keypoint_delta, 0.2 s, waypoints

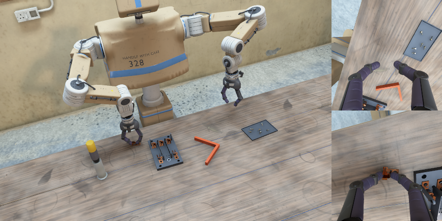R -282 1004 1069, 0 100 0, 100 0 4, 15, tips 0 -16 146, 0 16 146. L 224 894 1180, 0 100 0, 73 0 -69, 32, tips 0 24 146, 0 -24 147. Base. Camera 1025, -7 61 79, 99 12 0

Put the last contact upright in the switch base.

R500495501514500501485500500t500502499i500496499 L500500500504500497497500503t500499500i500500500 B500500500
